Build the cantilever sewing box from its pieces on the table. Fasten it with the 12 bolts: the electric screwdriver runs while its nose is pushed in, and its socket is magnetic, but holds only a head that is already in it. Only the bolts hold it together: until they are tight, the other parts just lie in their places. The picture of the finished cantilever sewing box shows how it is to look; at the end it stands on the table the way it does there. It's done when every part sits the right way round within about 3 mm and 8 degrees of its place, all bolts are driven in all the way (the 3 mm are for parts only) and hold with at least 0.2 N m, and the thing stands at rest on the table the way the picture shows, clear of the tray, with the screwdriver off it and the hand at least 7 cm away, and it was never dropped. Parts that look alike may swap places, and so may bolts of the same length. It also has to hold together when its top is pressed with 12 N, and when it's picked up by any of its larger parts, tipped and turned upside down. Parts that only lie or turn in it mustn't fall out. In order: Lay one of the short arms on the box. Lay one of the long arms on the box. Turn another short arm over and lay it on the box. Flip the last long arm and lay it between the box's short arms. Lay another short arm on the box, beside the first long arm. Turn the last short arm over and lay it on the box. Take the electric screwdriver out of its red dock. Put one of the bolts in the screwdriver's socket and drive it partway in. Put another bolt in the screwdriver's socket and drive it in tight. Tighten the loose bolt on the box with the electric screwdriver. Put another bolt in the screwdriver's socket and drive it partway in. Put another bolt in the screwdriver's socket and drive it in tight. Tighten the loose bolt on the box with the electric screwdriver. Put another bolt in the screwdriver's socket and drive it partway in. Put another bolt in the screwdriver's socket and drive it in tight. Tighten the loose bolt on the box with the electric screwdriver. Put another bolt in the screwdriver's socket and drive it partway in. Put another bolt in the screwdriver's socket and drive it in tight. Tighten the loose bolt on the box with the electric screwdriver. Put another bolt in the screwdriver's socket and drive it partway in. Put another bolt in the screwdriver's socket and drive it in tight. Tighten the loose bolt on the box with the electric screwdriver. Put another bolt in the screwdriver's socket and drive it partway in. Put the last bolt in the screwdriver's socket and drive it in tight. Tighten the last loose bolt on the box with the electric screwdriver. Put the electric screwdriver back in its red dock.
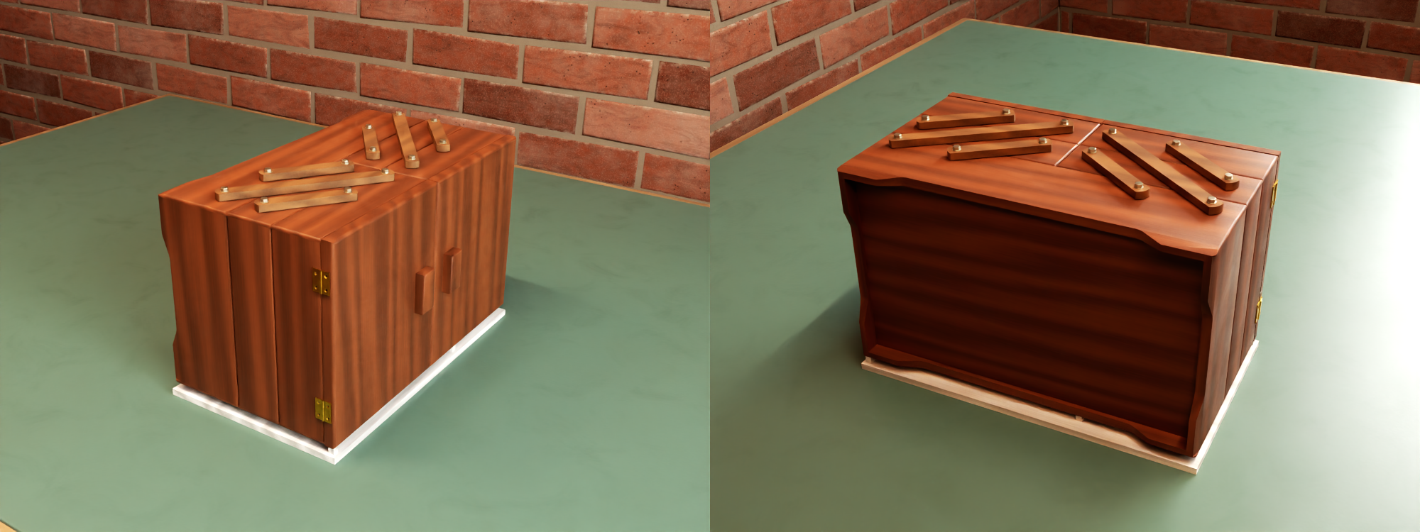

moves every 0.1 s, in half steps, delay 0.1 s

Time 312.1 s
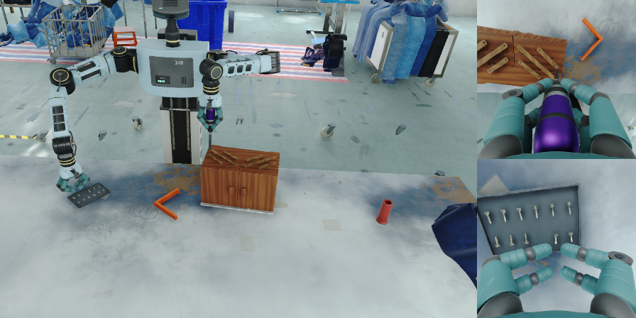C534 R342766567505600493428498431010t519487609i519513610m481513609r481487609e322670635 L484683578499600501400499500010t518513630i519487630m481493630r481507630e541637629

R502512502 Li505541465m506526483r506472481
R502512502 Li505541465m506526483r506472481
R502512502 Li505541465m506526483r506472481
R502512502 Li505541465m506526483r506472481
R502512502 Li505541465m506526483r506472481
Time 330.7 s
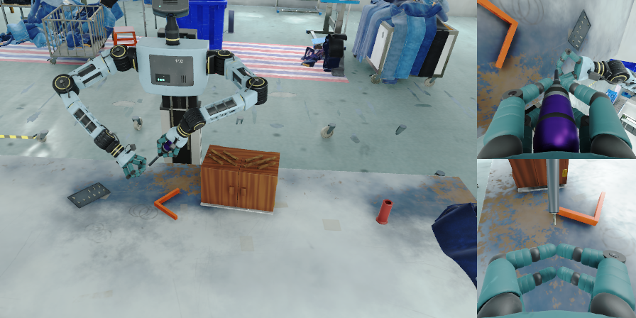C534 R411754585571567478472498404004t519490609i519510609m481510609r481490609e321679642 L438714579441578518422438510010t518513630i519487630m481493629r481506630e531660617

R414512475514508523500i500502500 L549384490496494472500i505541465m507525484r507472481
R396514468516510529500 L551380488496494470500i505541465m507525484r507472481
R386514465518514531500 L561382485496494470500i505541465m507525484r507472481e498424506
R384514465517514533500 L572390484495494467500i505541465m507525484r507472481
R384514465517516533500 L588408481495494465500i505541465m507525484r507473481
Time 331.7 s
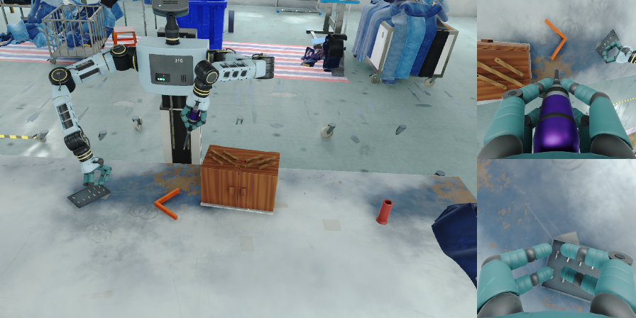C534 R365762571534593487455504411009t519487609i519513609m481513609r481487609e320672639 L471679571478597507403477505010t518513630i519487630m481493629r481506630e536638623

R386518467511518535500 L620496475494494471500i505541465m507525484r507473481e518490522
R394514468509516535500 L610500477492494471500i505541465m507525484r507473481
R410510473508514529500 L581512484494494475500i505541465m507525484r507473481
R429508478506510523500 L551524490495496482500i505541465m507525484r507473481
R457506489503506514500 L526524496497498488500i505541465m507525484r507473481
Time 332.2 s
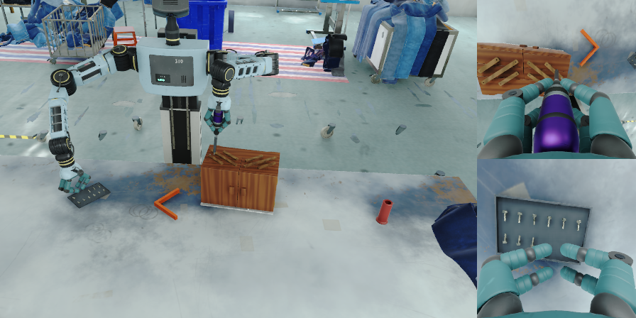C534 R342765564511599492444500417009t519487609i519513609m481513609r481487609e324672633 L494680566496600502400496501010t518513630i519487630m481493629r481506630e540638627

Li505541465m507525484r507473481
R492500499 Li505541465m507525484r507473481
Li505541465m508525484r507473481
R500498502500500502500 Li505541465m508525484r507473481
Li505541465m508525484r507473481
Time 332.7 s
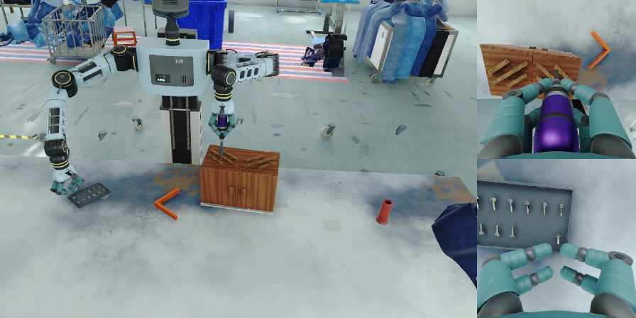C534 R338766562506600493443498418009t519487609i519513609m481513609r481487609e325672632 L496683565500600501400500500010t518513630i519487630m481493629r481506630e540638627

Li506541465m508525484r507473481
Li506541465m508525484r507473481
Li506541465m508525484r507473481
Li506541465m508525484r507473481
Li506541465m508525484r507473481
Li506541465m508525484r507473481
Li506541465m508525484r507473481
Li506541465m508525484r507473481
Li506541465m508525484r507473481
Li506541465m508525484r507473481
Li506541465m508525484r507473481
Li506541465m508525484r507473481
Li506541465m508525484r507473481
Li506541465m508525484r507473481
Li506541465m508525484r507473481
Li506541465m508525484r507473481
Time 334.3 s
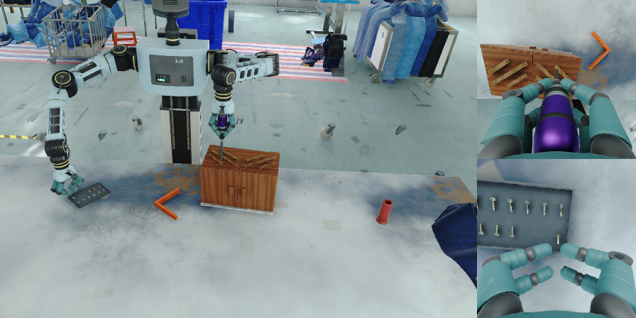C534 R338766562506600493443498418009t519487609i519513609m481513609r481487609e325672632 L496683565500600501400500500010t518513630i519487630m481493629r481506630e540638627

Li506541465m508525484r507473481
Li506541465m508525484r507473481
Li506541465m508525484r507473481
Li506541465m508525484r507473481
Li506541465m508525484r507473481
Li506541465m508525484r507473481
Li506541465m508525484r507473481
Li506541465m508525484r507473481
L502506502i506541465m508525484r507473481
L502514500i506541465m508525484r507473481
L502516500i506541465m508525484r507473481
L502512500i506541465m508525484r507473481
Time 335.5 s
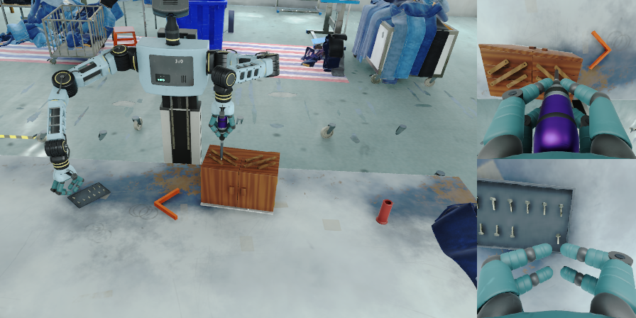C534 R338766562506600493443498418009t519487609i519513609m481513609r481487609e325672632 L496685565500600501400500500010t518513630i519487630m481493629r481506630e540639626

L502506502i506541465m508525484r507473481
Li506541465m508525484r507473481
Li506541465m508525484r507473481
Li506541465m508525484r507473481
Li506541465m508525484r507473481
Li506541465m508525484r507473481
Li506541465m508525484r507473481
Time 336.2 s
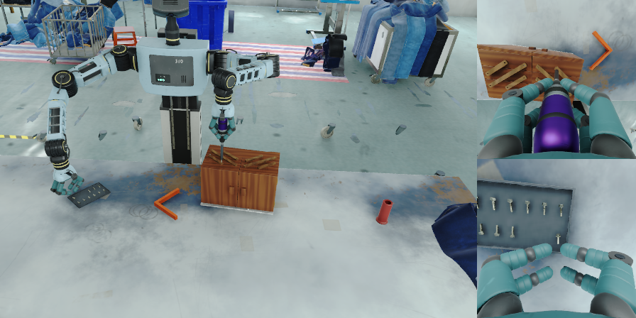C534 R338766562506600493443498418009t519487609i519513609m481513609r481487609e325672632 L496686565500600501400500500010t518513630i519487630m481493629r481506630e540639627

Li506541465m508525484r507473481
Li506541465m508525484r507473481
Li506541465m508525484r507473481
Li506541465m508525484r507473481
L500498504i506541465m508525484r507473481
L500500504i506541465m508525484r507473481
L500502504i506541465m508525484r507473481
L500502504i506541465m508525484r508473481
L500502504i506541465m508525484r508473481
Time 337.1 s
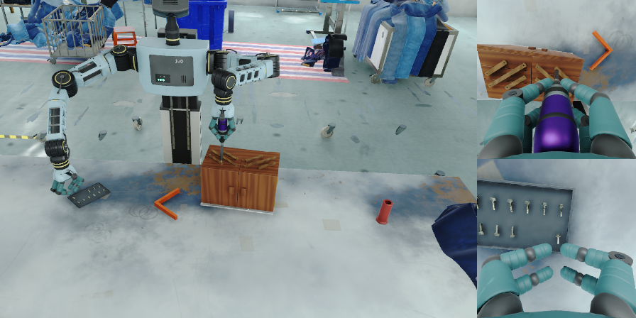C534 R338766562506600493443498418009t519487609i519513609m481513609r481487609e325672632 L496687565500600501400500500010t518513630i519487630m481493629r481506630e541640627

L500502502i506541465m508525484r508473481
L500504502i506541465m508525484r508473481
L500504502i506541465m508525484r508473481
L500504504i506541465m508525484r508473481
L500504504i506541465m508525484r508473481
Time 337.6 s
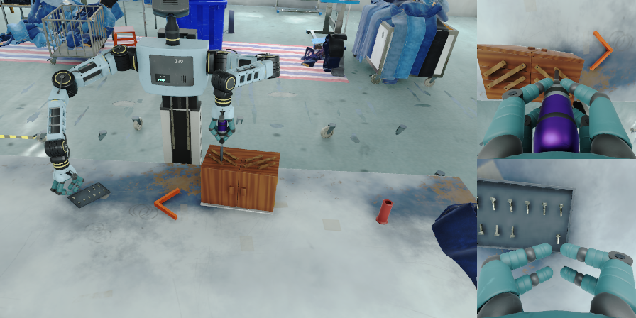C534 R338766562506600493443498418009t519487609i519513609m481513609r481487609e325672632 L496688565500600501400500500010t518513630i519487630m481493629r481506630e541640626

L500504504i506541465m508525484r508473481
L500504502i506541465m508525484r508473481
L500496502i506541465m508525484r508473481
Li506541465m508525484r508473481
Li506541465m508525484r508473481
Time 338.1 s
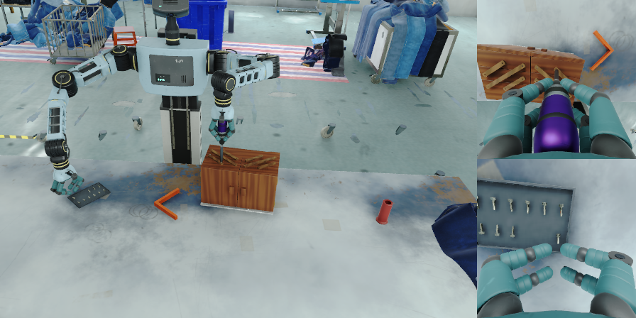C534 R338766562506600493443498418009t519487609i519513609m481513609r481487609e325672632 L496689565500600501400500500009t518513630i519487630m481493629r481506630e541640626

Li506541465m508525484r508473481
Li506541465m508525484r508473481
Li506541465m508525484r508473481
Li506541465m508525484r508473481
Li506541465m508525484r508473481
Li506541465m508525484r508473481
Li506541465m508525484r508473481
Li506541465m508525484r508473481
Li506541465m508525484r508473481
Li506541465m508525484r508473481
Li506541465m508525484r508473481
L500498504i506541465m508525484r508473481
L500500504i506541465m508525484r508473481
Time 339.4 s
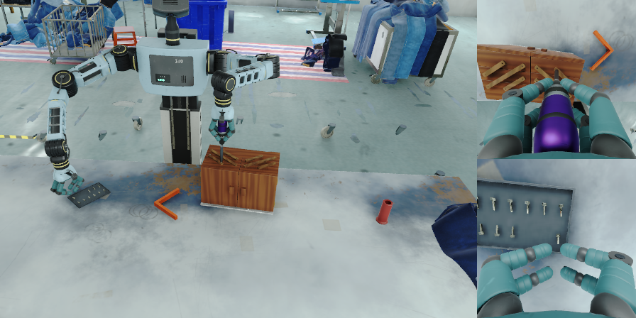C534 R338766562506600493443498418009t519487609i519513609m481513609r481487609e325672632 L496689565500600501400500500010t518513630i519487630m481493629r481506630e541640626

L500502504i506541465m508525484r508473481
L500504504i506541465m508525484r508473481
L500508502i506541465m508525484r508473481
L500510502i506541465m508525484r508473481
L502512502i506541465m508525484r508473481
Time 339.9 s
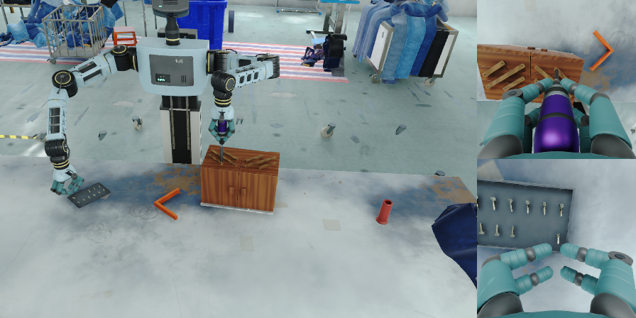C534 R338766562506600493443498418009t519487609i519513609m481513609r481487609e325672632 L496689565500600501400500500009t518513630i519487630m481493629r481506630e541641626

L502512502i506541465m508525484r508473481
L500512504i506541465m508525484r508473481
Li506541465m508525484r508473481
L500510502i506541465m508525484r508473481
L502512502i506541465m508525484r508473481
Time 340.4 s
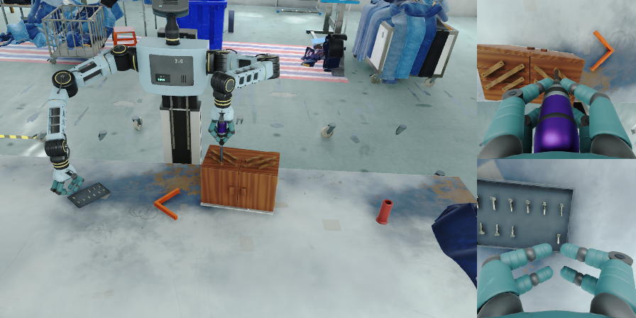C534 R338766562506600493443498418009t519487609i519513609m481513609r481487609e325672632 L496690565500600501400500500009t518513630i519487630m481493629r481506630e541641626

Li506541465m508525484r508473481
Li506541465m508525484r508473481
L502512502i506541465m508525484r508473481
Li506541465m508525484r508473481
L502512502i506541465m508525484r508473481
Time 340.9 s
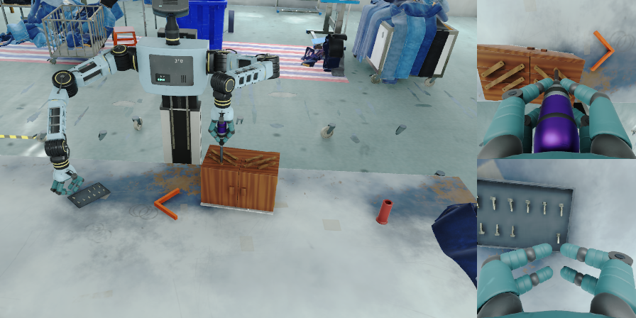C534 R338766562506600493443498418009t519487609i519513609m481513609r481487609e326672632 L496690565500600500400500500009t518513630i519487630m481493629r481506630e541641626

Li506541465m508525484r508473481
L502514502i506541465m508525484r508473481
Li506541465m508525484r508473481
Li506541465m508525484r508473481
Li506541465m508525484r508473481
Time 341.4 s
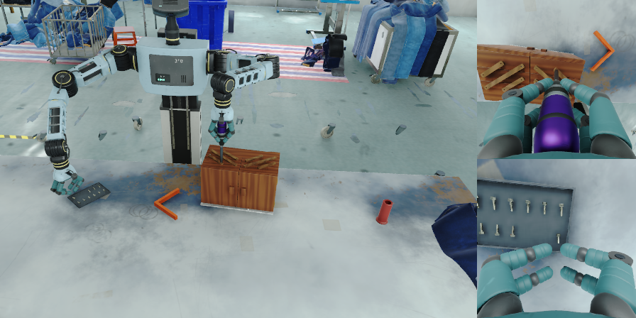C534 R338766562506600493443498418009t519487609i519513609m481513609r481487609e326672632 L496690565500600500400500500009t518513630i519487630m481493629r481506630e541641626

Li506541465m508525484r508473481
Li506541465m508525484r508473481
Li506541465m508525484r508473481
Li506541465m508525484r508473481
Li506541465m508525484r508473481
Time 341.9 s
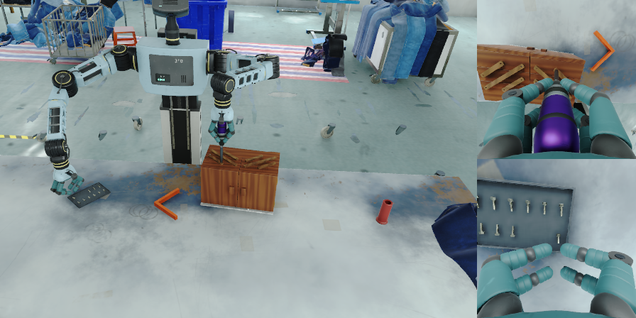C534 R338766562506600493443498418009t519487609i519513609m481513609r481487609e326672632 L496690565500600500400500500009t518513630i519487630m481493629r481506630e541641626

Li506541465m508525484r508473481
Li506541465m508525484r508473481
Li506541465m508525484r508473481
L502510502i506541465m508525484r508473481
Li506541465m508525484r508473481
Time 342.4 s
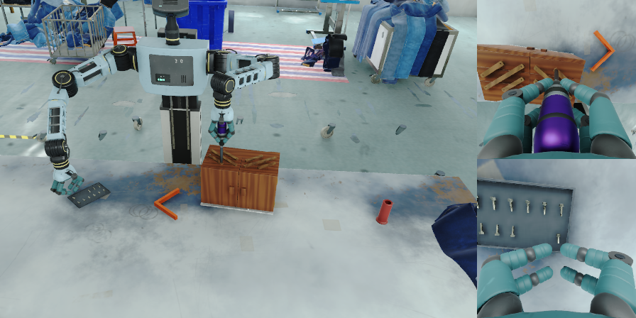C534 R338766562506600493443498418009t519487609i519513609m481513609r481487609e325672632 L496691565500600501400500500009t518513630i519487630m481493629r481506630e541641626

Li506541465m508525484r508473481
Li506541465m508525484r508473481
Li506541465m508525484r508473481
Li506541465m508525484r508473481
Li506541465m508525484r508473481
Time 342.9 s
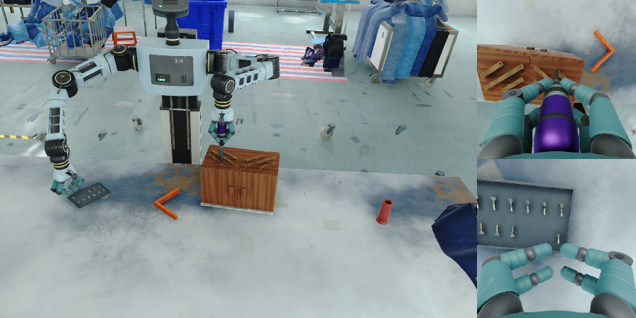C534 R338766562506600493443498418009t519487609i519513609m481513609r481487609e325672632 L496691565500600501400500500009t518513630i519487630m481493629r481506630e541641626

Li506541465m508525484r508473481
Li506541465m508525484r508473481
Li506541465m508525484r508473481
Li506541465m508525484r508473481
Li506541465m508525484r508473481
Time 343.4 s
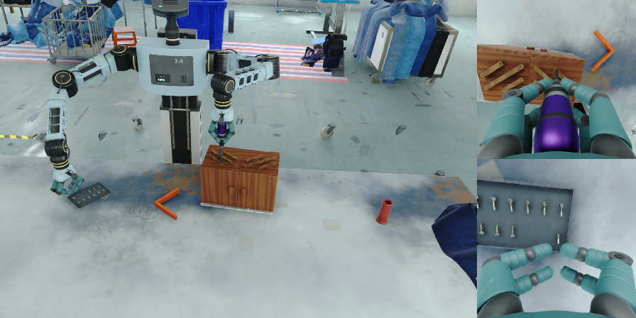C534 R338766562506600493443498418009t519487609i519513609m481513609r481487609e325672632 L496691565500600501400500500009t518513630i519487630m481493629r481506630e541641626

Li506541465m508525484r508473481
Li506541465m508525484r508473481
Li506541465m508525484r508473481
Li506541465m508525484r508473481
Li506541465m508525484r508473481
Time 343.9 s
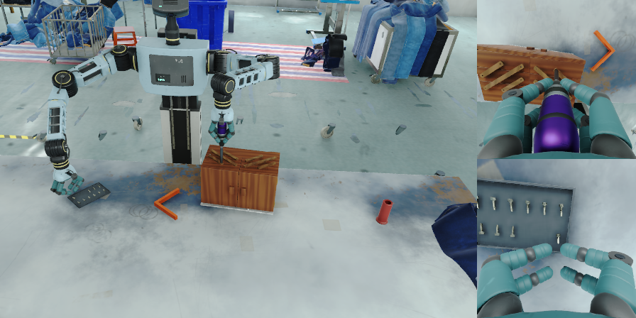C534 R338766562506600493443498418009t519487609i519513609m481513609r481487609e325672632 L496691565500600501400500500009t519512629i519487630m481494629r481507630e541641626

Lt497474484i506541464m508524484r508472480
Li506541465m508524484r508472481
Li506541465m508524484r508472481
Li506541465m508525484r508473481
Li506541464m508525483r508473481
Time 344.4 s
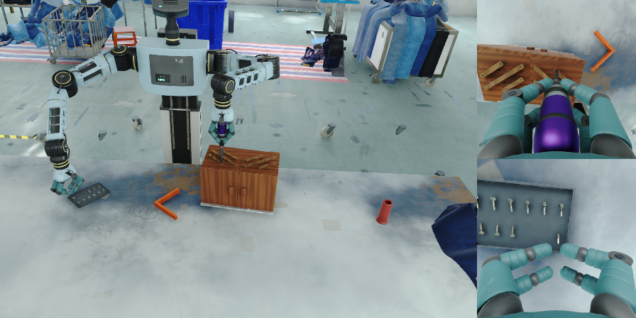C534 R338766562506600493443498418009t519487609i519513609m481513609r481487609e325672632 L496691565500600501400500500009t518513630i519487630m481493630r481506630e541641626

Li506541464m508525483r508473481
Li506541464m508525483r508473481
Li506541464m508525483r508473481
Li506541464m508525483r508473481
Li506541464m508525483r508473481
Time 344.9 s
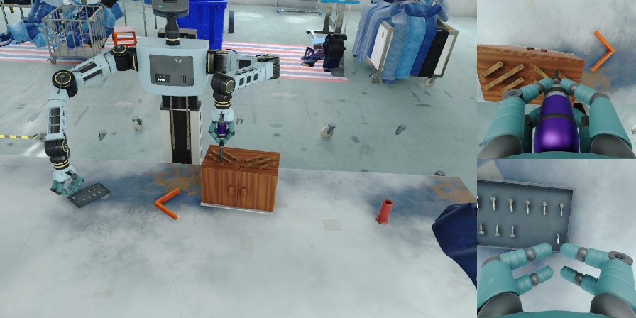C534 R338766562506600493443498418009t519487609i519513609m481513609r481487609e325672632 L496691565500600501400500500009t518513630i519487630m481493629r481506630e541641626

Li506541464m508525483r508473481
Li506541464m508525483r508473481
Li506541464m508525483r508473481
Li506541464m508525483r508473481
Li506541464m508525483r508473481
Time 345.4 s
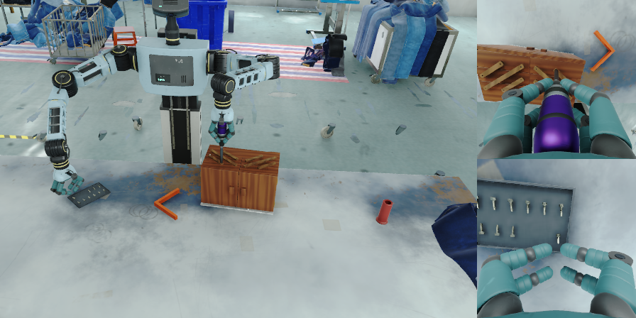C534 R338766562506600493443498418009t519487609i519513609m481513609r481487609e325672632 L496691565500600501400500500009t518513630i519487630m481493629r481506630e541641626

Li506541464m508525483r508473481
Li506541464m508525483r508473481
L502504502i506541464m508525483r508473481
L502488502i506541464m508525483r508473481
L500468504i506541464m508525483r508473481
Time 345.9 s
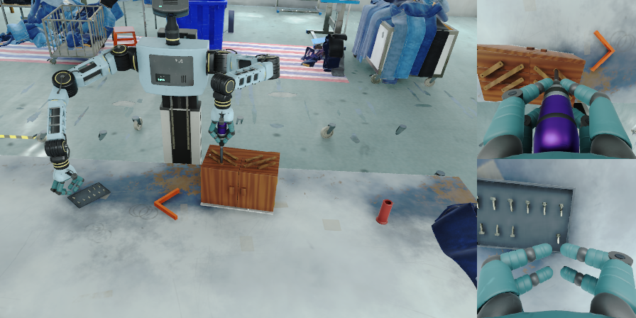C534 R338766562506600493443498418009t519487609i519513609m481513609r481487609e325672632 L496691565500600501400500500009t518513630i519487630m481493629r481506630e541641626

L495444510500498500500i506541464m508525483r508473481
L484428521i506541464m508525483r508473481
L464438543i506541464m508525483r508473481
L445462560i506541464m508525483r508473481
L441488564i506541464m508525483r508473481
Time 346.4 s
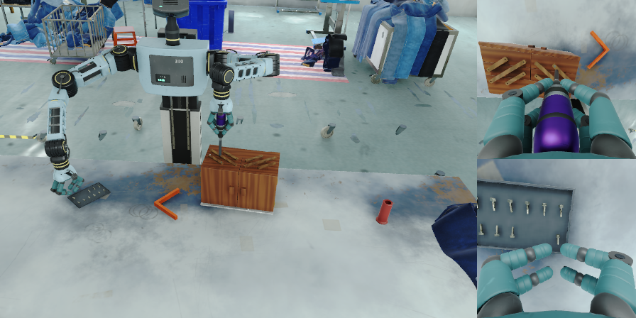C534 R338766562506600493443498418009t519487609i519513609m481513609r481487609e325672632 L492680569500600500400500500010t518513630i519487630m481493629r481506630e540637627

L449506558i506541464m508525483r508473481
L467520541i506541464m508525483r508473481
L482524527i506541464m508525483r508473481
L495518514502500502500i506541464m508525483r508473481
L500508506i506541464m508525483r508473481
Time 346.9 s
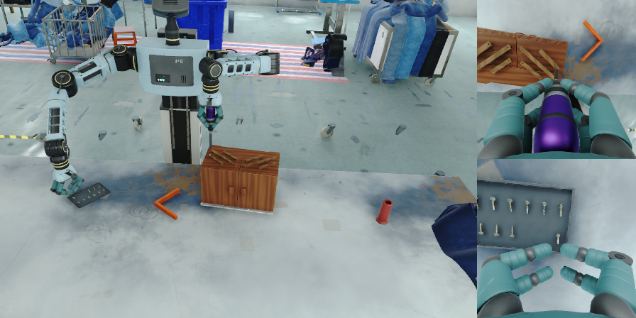C534 R338766562506600493443498418009t519487609i519513609m481513609r481487609e325672632 L484683578500600501400500500010t518513630i519487630m481493629r481506630e541638628

Li506541464m508525483r507473481
Li506541464m508525483r507473481
Li506541464m508525483r507473481
Li506541464m508525483r507473481
Li506541464m508525483r507473481
Li506541464m508525483r507473481
Li506541464m508525483r507473481
Li506541464m508525483r507473481
Li506541464m508525483r507473481
Li506541464m508525483r507473481
Li505541465m508525484r507473482
Li505541465m508525484r507473482
Li505541464m508525483r507473481
Lt498474484i505541464m508525483r507473481
Li505541464m508525483r507473481
Li505541464m507525483r507473481
Li505541464m507525483r507473481
Li505541464m507525483r507473481
Li505541465m507525484r507473482
Li505541465m507525484r507473482
Li505541464m507525483r507473481
L502504500i505541464m507525483r507473481
L502516496i505541464m507525483r507473481
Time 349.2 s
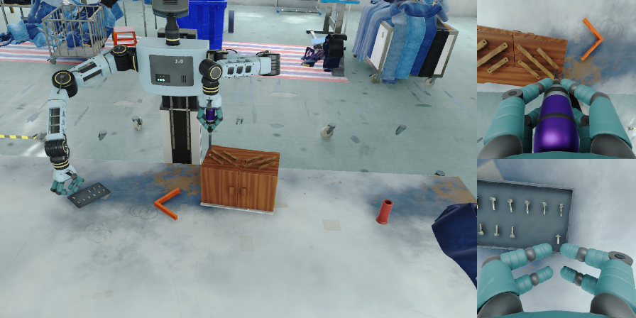C534 R338766562506600493443498418009t519487609i519513609m481513609r481487609e325672632 L484684578500600501400500500010t518513630i519487630m481493629r481506630e541638628

L502522496i505541465m507525484r507473482e496502496
L502522498i505541465m507525484r507473482
L502514502i505541464m507525483r507473481
Li505541464m507525483r507473481
Li505541464m507525483r507473481
